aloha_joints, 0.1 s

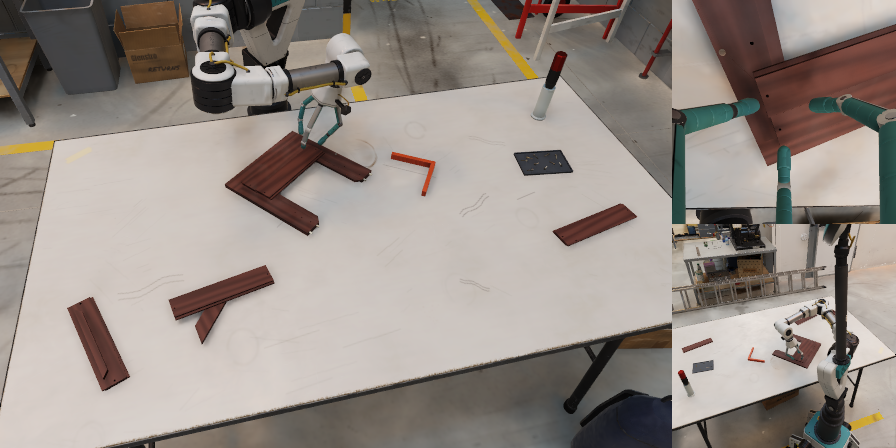R joints 107 39 -98 114 -81 103 20, 404 -153 812, -20 -28 -94, -54 -77 35, 60, tips 0 -36 200, 31 18 199, -31 18 199. Torso joints 203. Base. Camera 1303 -908 1783, -47 46 -76, 69 73 1
[1.864, 0.679, -1.715, 1.991, -1.420, 1.798, 0.351, 0.34, 0.000, -0.036, 0.200, 0.031, 0.018, 0.199, -0.031, 0.018, 0.199, 0.203, 0.000, 0.000, 0.000]

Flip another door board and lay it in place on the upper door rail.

[1.872, 0.679, -1.754, 1.992, -1.430, 1.762, 0.345, 0.34, 0.000, -0.036, 0.199, 0.031, 0.018, 0.199, -0.031, 0.018, 0.199, 0.203, 0.000, 0.000, 0.000]
